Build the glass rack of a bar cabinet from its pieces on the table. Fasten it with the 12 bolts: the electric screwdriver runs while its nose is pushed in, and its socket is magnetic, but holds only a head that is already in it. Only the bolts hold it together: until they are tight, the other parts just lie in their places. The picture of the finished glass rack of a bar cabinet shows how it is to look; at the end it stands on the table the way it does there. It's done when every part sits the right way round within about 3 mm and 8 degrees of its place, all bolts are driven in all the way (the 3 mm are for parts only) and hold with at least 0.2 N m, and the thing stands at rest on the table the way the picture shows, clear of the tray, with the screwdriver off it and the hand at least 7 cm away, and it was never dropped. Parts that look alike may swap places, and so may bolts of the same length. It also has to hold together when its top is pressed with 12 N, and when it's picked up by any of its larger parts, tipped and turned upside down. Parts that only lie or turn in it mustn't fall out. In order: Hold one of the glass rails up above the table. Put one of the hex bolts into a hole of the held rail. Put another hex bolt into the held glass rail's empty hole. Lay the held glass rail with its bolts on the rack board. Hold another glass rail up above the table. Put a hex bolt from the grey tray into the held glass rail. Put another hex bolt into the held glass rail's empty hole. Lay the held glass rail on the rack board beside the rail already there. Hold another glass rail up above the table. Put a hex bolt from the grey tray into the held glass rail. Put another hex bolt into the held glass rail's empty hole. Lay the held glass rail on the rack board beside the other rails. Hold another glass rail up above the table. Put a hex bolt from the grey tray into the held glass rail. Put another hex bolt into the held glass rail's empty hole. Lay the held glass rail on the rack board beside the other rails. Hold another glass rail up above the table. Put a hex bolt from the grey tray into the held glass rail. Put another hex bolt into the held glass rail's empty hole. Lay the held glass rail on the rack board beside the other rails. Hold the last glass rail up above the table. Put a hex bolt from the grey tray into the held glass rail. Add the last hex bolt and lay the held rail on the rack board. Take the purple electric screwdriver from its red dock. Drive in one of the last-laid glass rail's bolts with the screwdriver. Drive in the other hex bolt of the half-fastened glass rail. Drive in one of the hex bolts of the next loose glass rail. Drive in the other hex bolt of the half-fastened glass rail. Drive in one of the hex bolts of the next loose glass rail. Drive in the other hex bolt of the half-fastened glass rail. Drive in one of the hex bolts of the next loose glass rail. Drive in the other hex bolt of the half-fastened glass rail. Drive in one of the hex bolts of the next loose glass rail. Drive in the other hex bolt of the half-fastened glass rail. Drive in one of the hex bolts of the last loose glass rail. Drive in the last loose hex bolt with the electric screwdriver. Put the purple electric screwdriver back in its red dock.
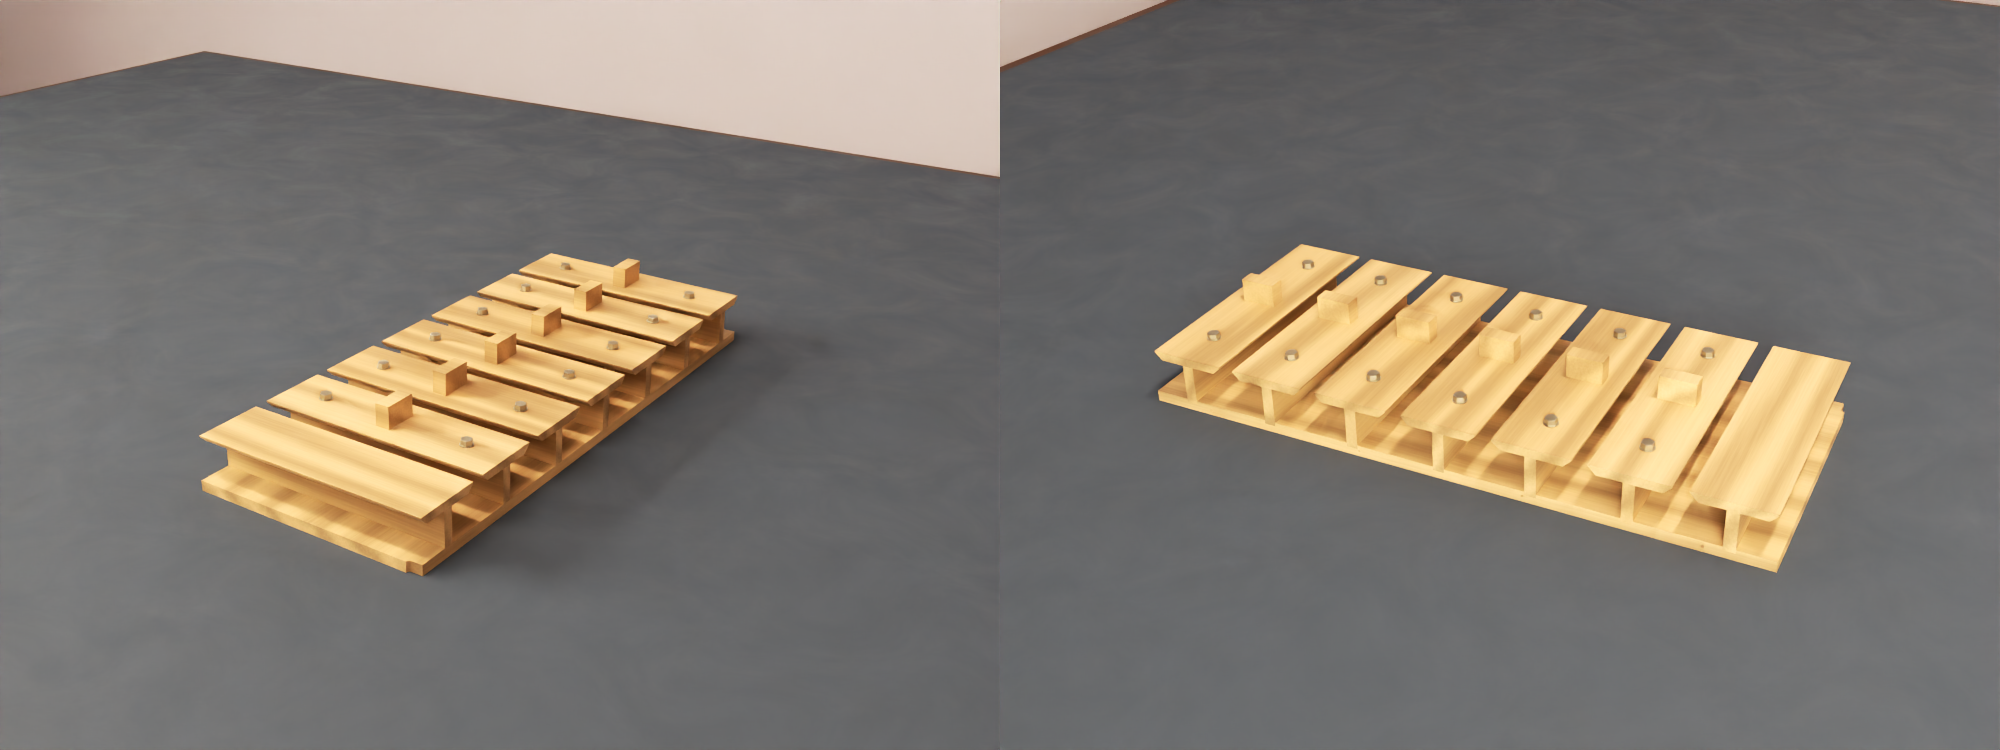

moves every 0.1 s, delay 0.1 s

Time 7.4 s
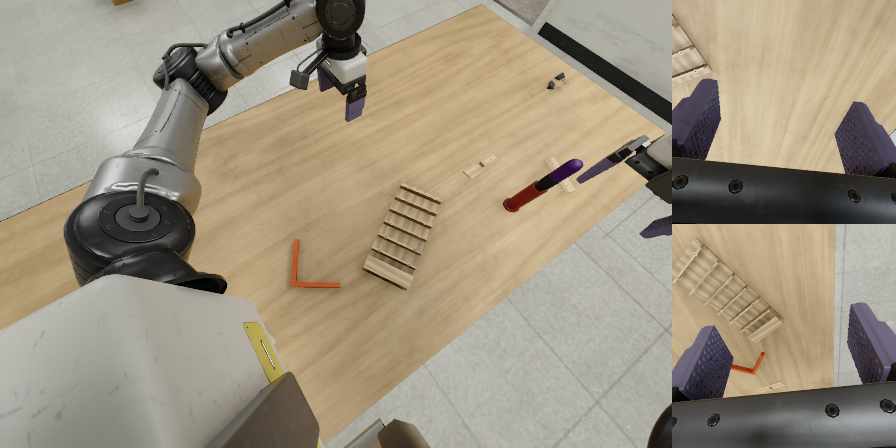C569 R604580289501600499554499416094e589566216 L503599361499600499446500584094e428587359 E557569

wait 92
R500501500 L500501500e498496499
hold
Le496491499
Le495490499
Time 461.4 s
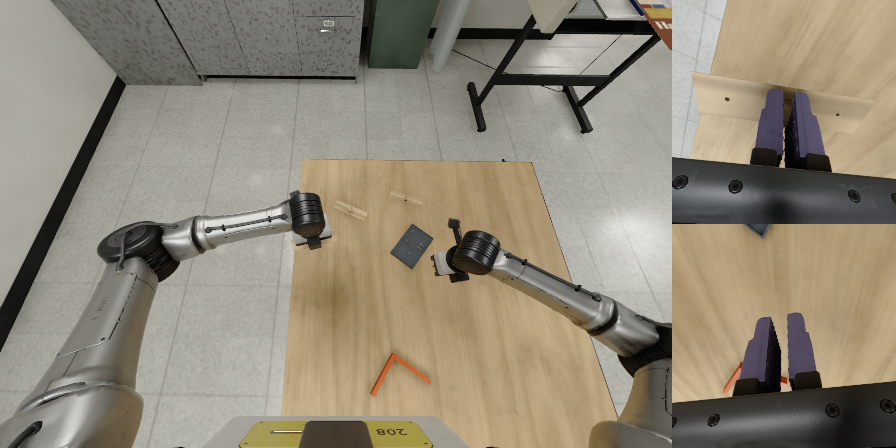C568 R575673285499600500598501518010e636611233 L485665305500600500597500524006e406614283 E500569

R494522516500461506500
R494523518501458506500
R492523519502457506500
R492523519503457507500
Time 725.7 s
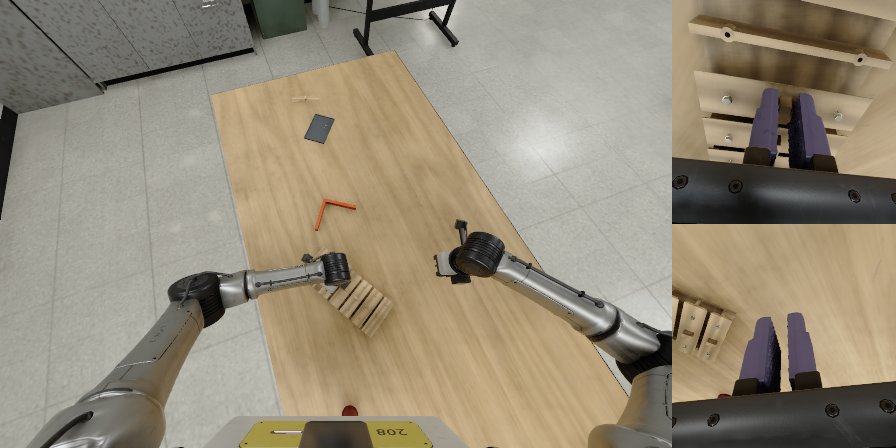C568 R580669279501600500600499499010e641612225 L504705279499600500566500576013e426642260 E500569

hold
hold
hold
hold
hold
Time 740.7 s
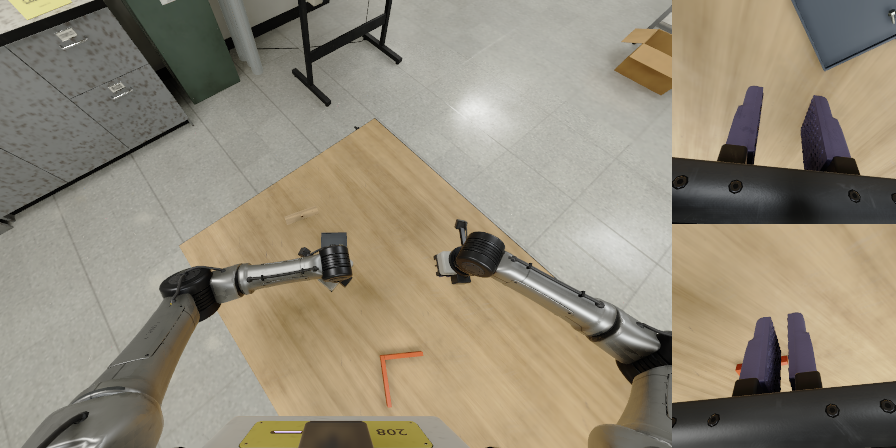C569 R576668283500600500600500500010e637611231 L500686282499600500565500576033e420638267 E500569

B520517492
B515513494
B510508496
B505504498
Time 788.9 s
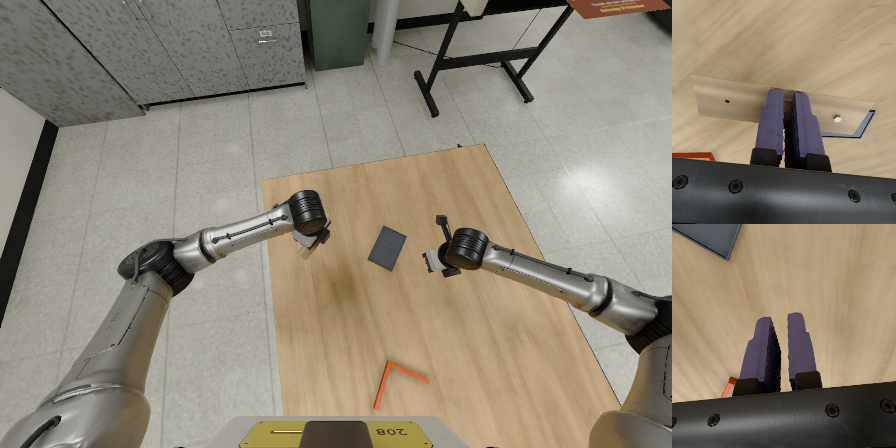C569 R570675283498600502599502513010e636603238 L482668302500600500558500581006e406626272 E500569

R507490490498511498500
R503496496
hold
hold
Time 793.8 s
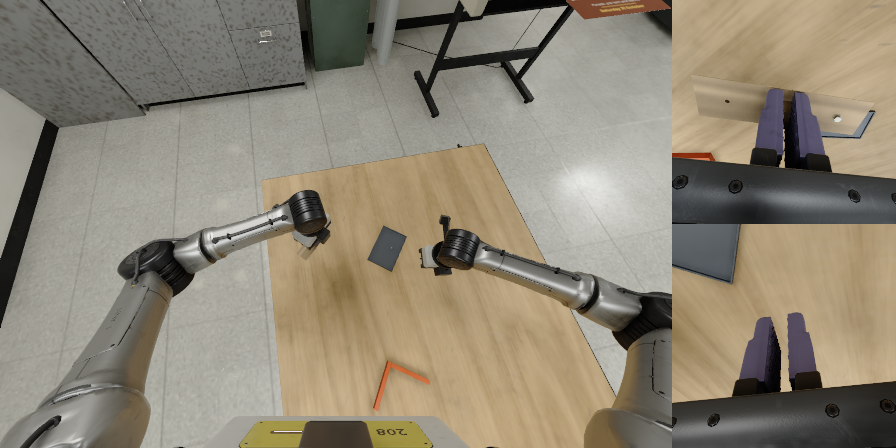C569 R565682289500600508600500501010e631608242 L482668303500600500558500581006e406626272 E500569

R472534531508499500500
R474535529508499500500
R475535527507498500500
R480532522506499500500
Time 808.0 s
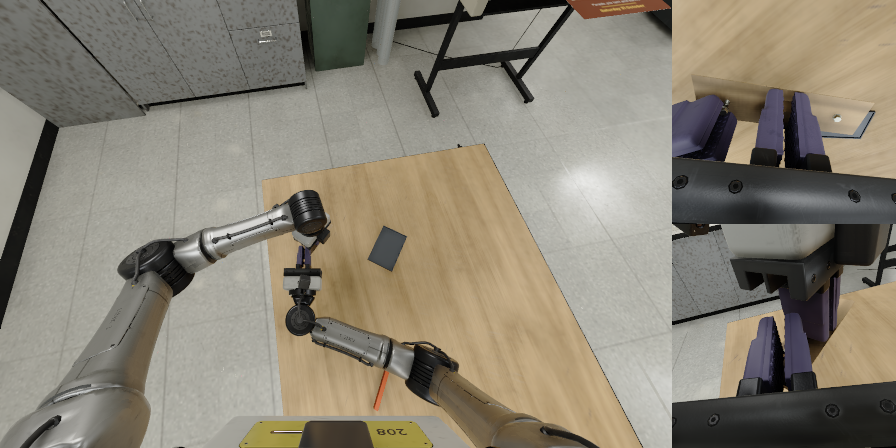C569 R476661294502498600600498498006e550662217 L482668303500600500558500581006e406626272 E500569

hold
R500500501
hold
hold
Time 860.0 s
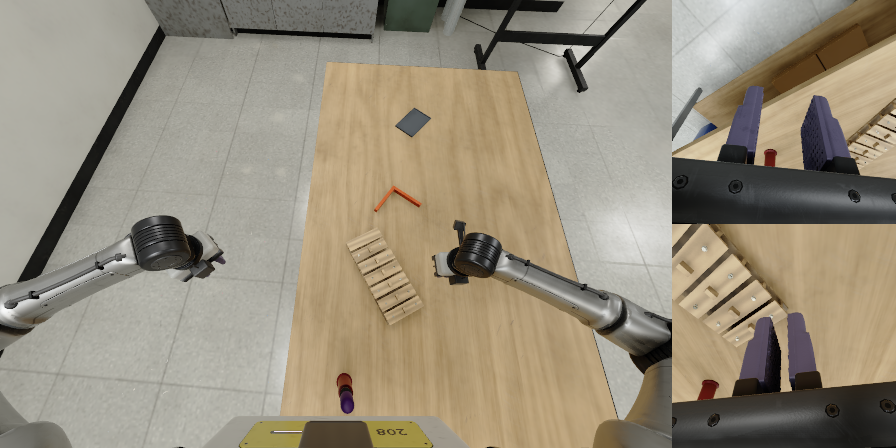C568 R570667288501600500600499505010e635604249 L421642280498600502570499571033e354594229 E500569

B527496577
B528494580
B529492582
B530490584
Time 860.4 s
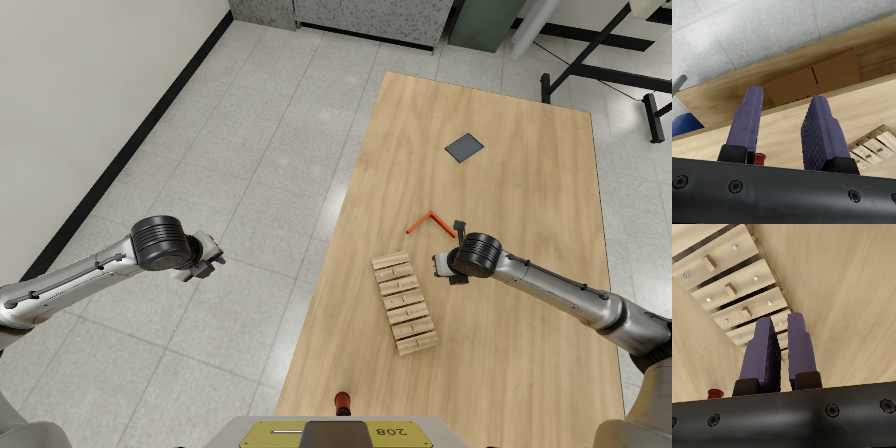C568 R569674291500600500600499507010e636611253 L420649280498600503569499572033e355600227 E500569

B530488586
B530486587
B529484588
B528481588
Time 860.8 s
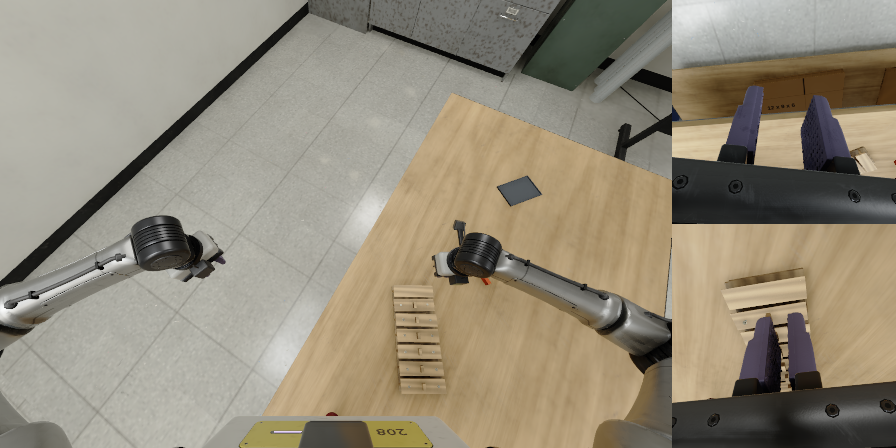C569 R570670291501600500600499506010e636606253 L421644282498600502570499572033e355596229 E500569

B526480587
B525479586
B523478585
B520478583
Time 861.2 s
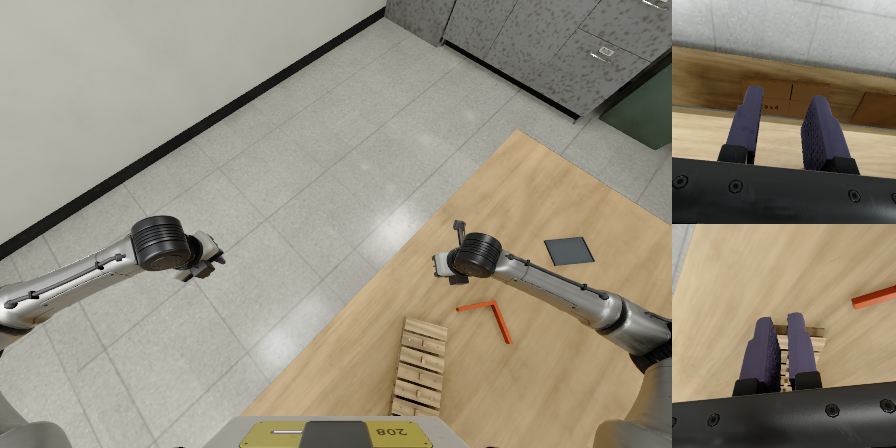C568 R567671286501600500600499507010e635608248 L419646275498600502569499572033e354597222 E500569

B518478580
B515478576
B513479573
B511480569
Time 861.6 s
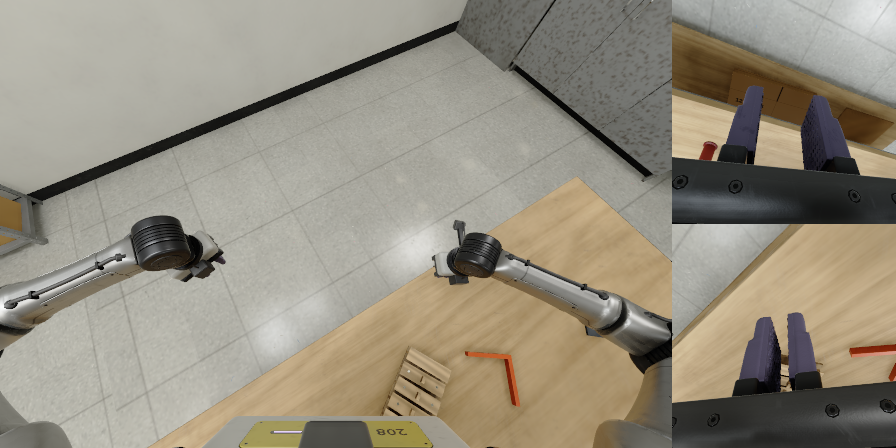C569 R574668286501600500600499505010e640605246 L425642278498600503570499571033e359594226 E500569

B509481565
B507483560
B506485556
B504486550
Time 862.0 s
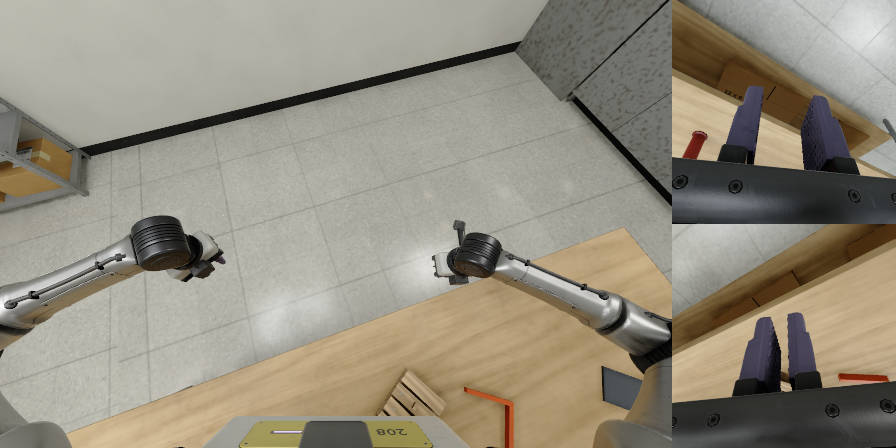C568 R574667283501600500600499502010e640604236 L425642279498600503572499569033e358593232 E500569

B503488544
B503490538
B502491532
B501493525
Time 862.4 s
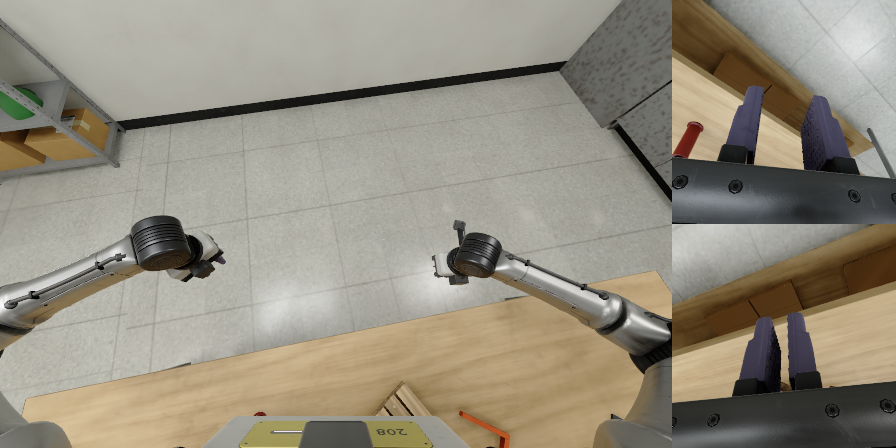C569 R575671282501600500600499502010e640608237 L426646279498600503573499569033e358597231 E500569

B500495518
B500497512
hold
B500499504
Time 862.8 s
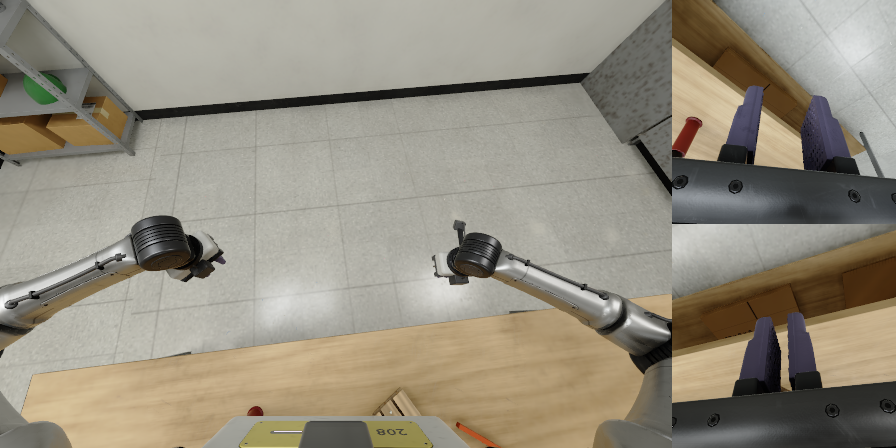C568 R572669282501600500600499501010e637606235 L423644280498600502573500568033e355595234 E500569

B500498508
B501496515
B501494522
B500492529
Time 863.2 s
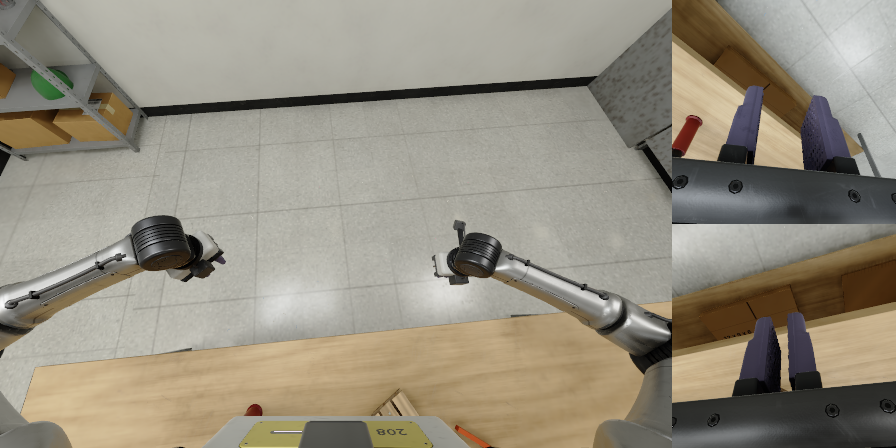C568 R571669283501600500600499501010e637606237 L422644279498600502573500569033e355595232 E500569

B500490536
B501488542
B501485548
B500483553
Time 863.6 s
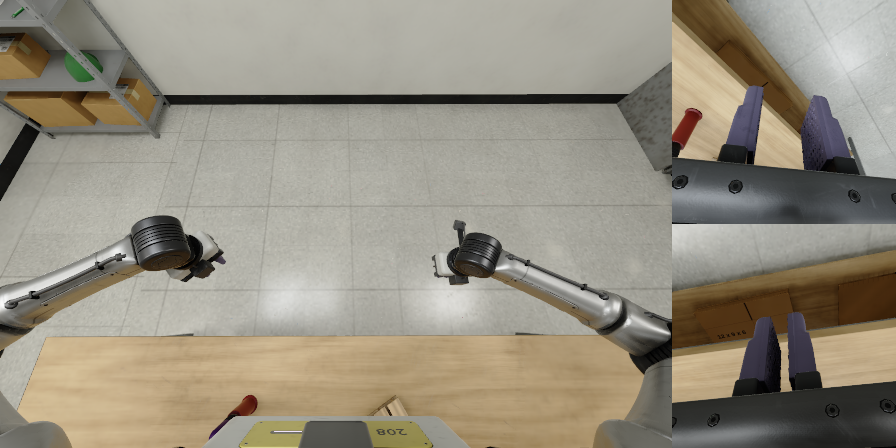C569 R571671278501600500600499503010e637608235 L422646274498600502572499569033e355597224 E500569

B499481558
B498480563
B497478568
B496476573
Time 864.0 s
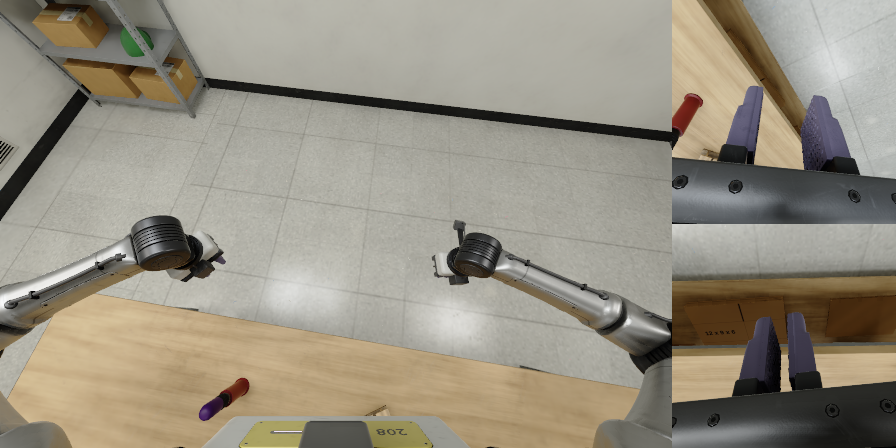C569 R571672281501600500600499505010e637609240 L422647272498600502570499571033e356598220 E500569

B494474576
B491472579
B489471582
B488471584
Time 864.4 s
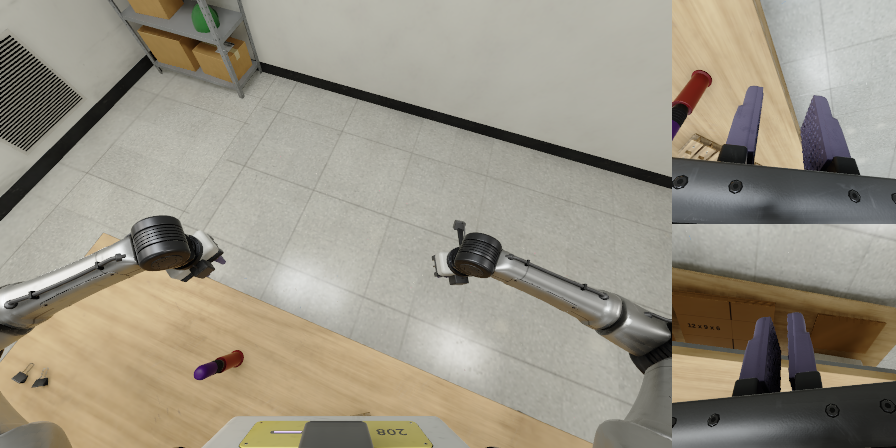C568 R573672286501600500600499506010e640609246 L424647277498600502570499572033e359598223 E500569

B486471585
B483471587
B481472588
B479473588
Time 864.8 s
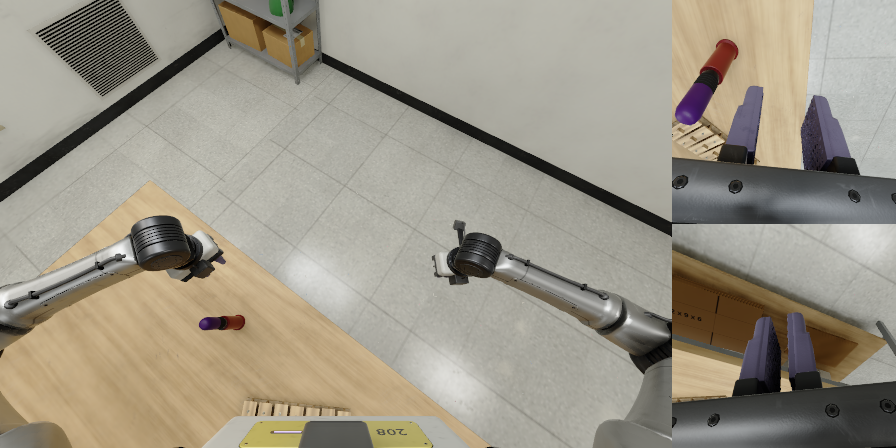C569 R572670283501600500600499506010e640606243 L424644274498600502570499572033e359596219 E500569

B478475587
B477477586
B476479584
B476481582
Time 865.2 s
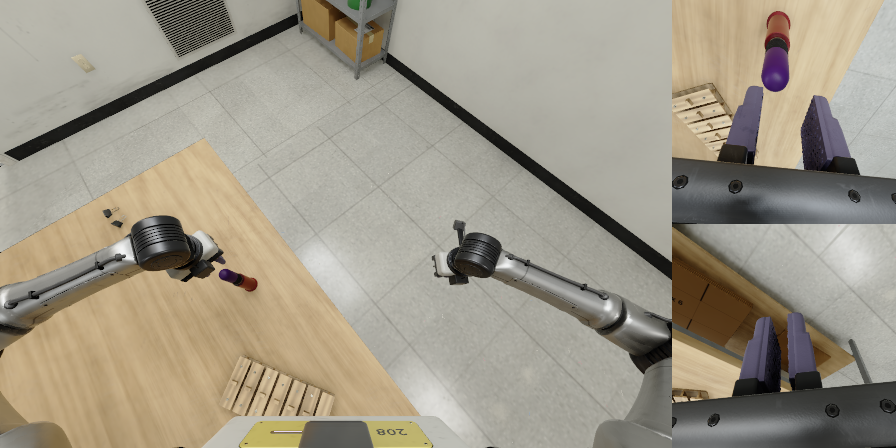C568 R573668282501600500600499503010e639605237 L424643276498600502572499570033e357594229 E500569

B476484580
B476486577
B477488573
B479491569
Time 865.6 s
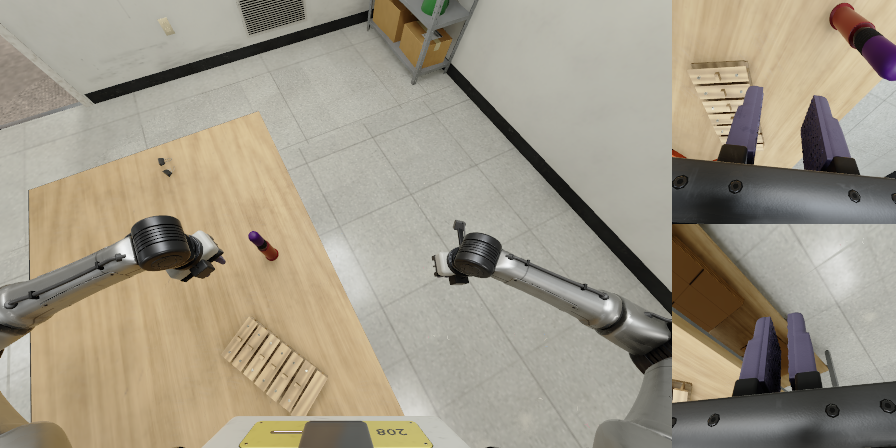C569 R571667283501600500600499506010e637604241 L422642273498600502570499572033e356593219 E500569

B481493564
B482494559
B484495554
B486496549
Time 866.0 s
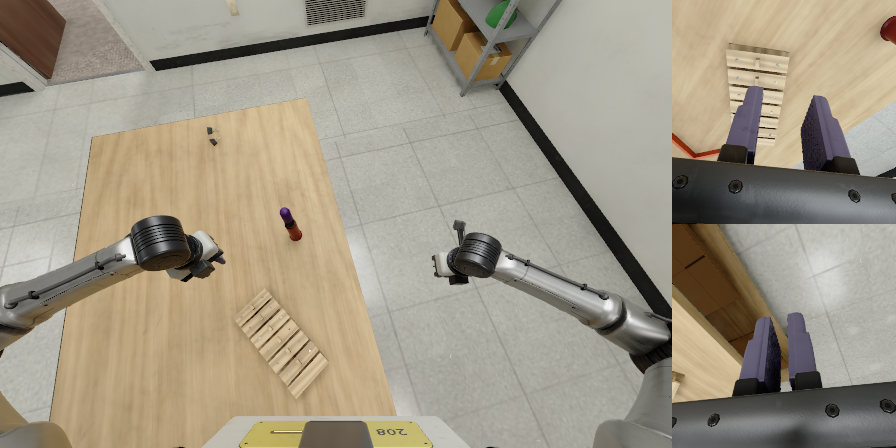C569 R573668283501600500600499506010e640605241 L424643273498600503570499572033e358595220 E500569

B488498543
B489499536
B491499530
B493499524
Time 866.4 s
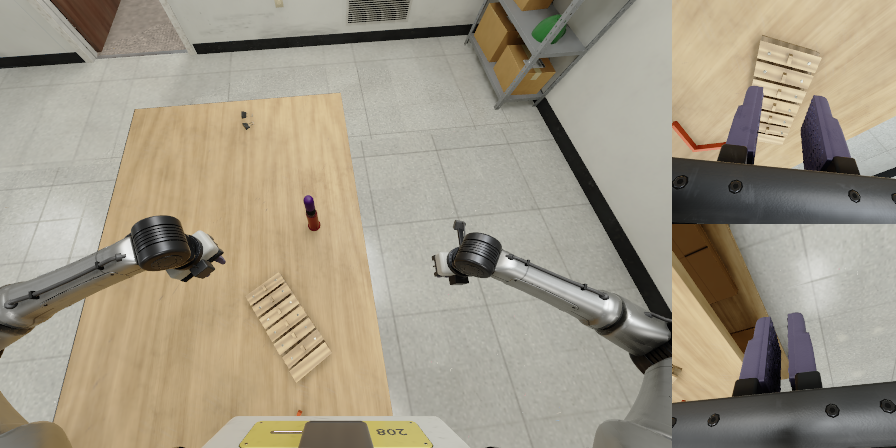C568 R572668284501600500600499503010e638605239 L423643279498600503572499570033e356594230 E500569

B496500517
B498500510
hold
hold
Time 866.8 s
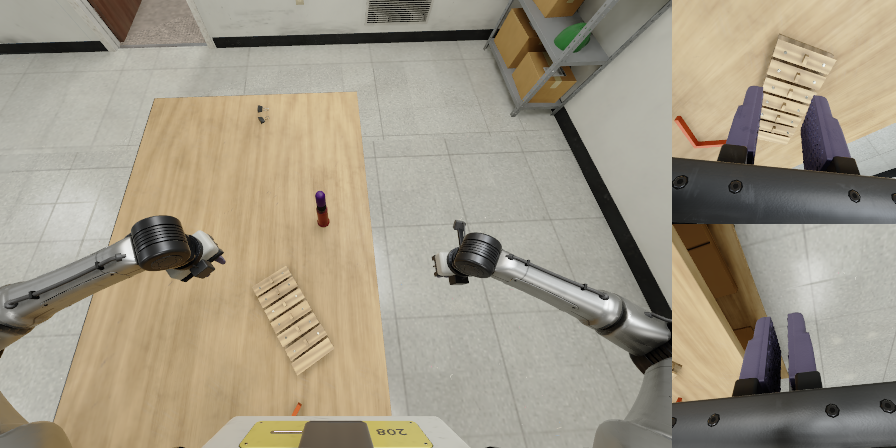C569 R573669282501600500600499501010e638606236 L424644280498600503573500568033e356595234 E500569

hold
hold
hold
hold
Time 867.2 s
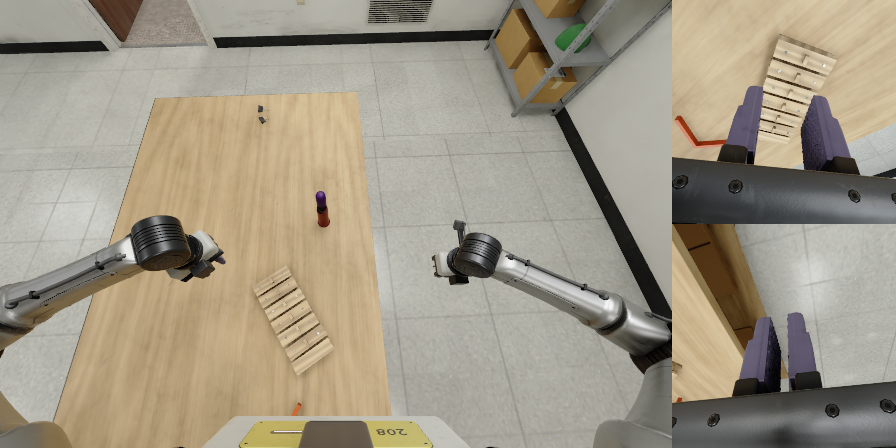C569 R573669282501600500600499501010e638606235 L424644280498600502573500568033e356595235 E500569

hold
hold
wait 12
R498500501500501500540
R494499505500502501540
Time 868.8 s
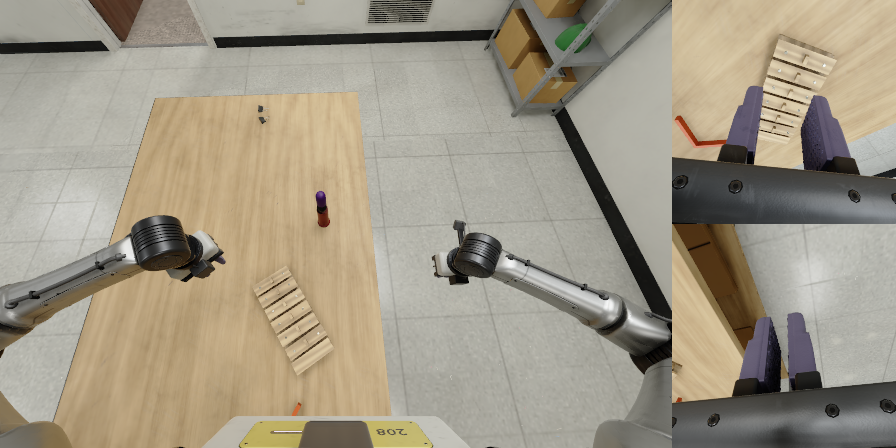C569 R573669282501600500600499500010e638606235 L424644280498600502573500568033e356595235 E500569

R487498511499505502540
R478496517498508502540
R470494522498511503540
R462491526497513504540
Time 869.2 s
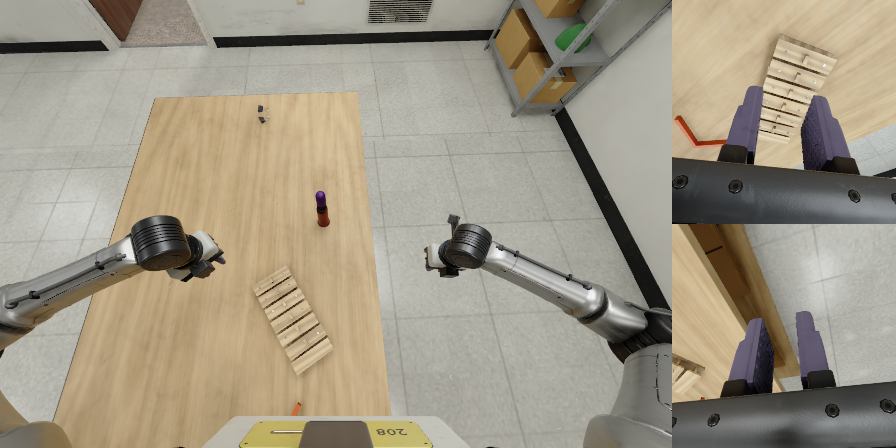C569 R565667289497600498599503489031e632612242 L424644280498600502573500568033e356595235 E500569

R457490528497515504500
R456489529496516504500
R457489530496516504500
R457490530496515504500
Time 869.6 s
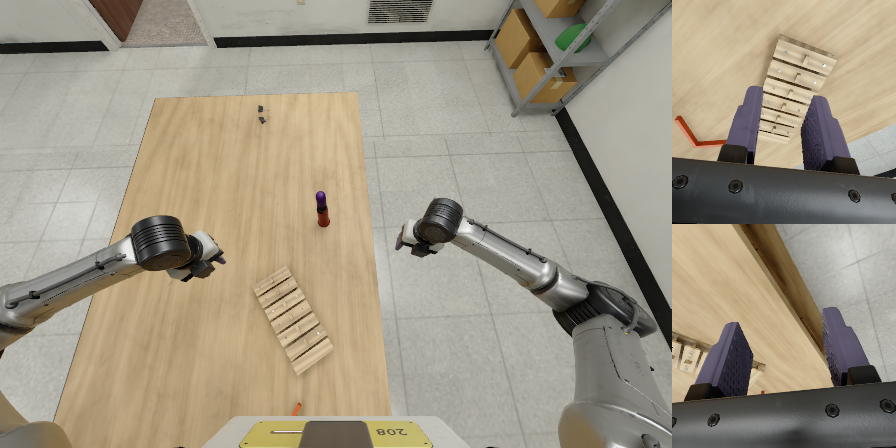C569 R547663300490599494594507467062e617620255 L424644280498600502573500568033e356595235 E500569

R456490531496515504500
R456490530495516504500
R456490529495516503500
R456491528495515503500e458501527
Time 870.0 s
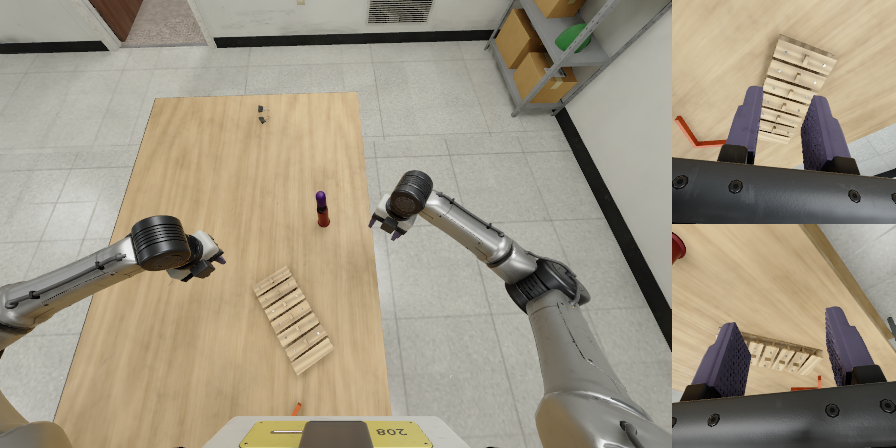C569 R528659313483598489584508446062e599625267 L424644280498600502573500568033e356595235 E500569

R455491527495515503500
R455492528494515503500
R456491529494515503500
R457489531494515503500
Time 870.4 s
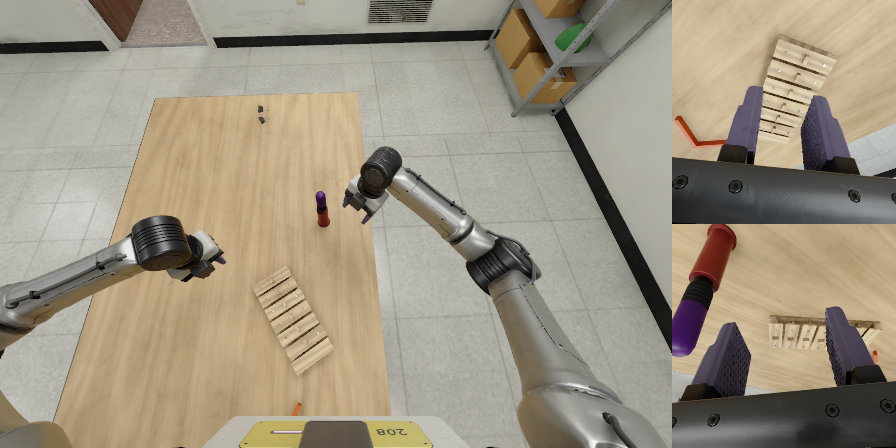C569 R509655324476596485569506428062e580624278 L424644280498600502573500568033e356595235 E500569

R459490531495515502500
R462496527495513502500
R468502521496511501500
R476507514497508501500
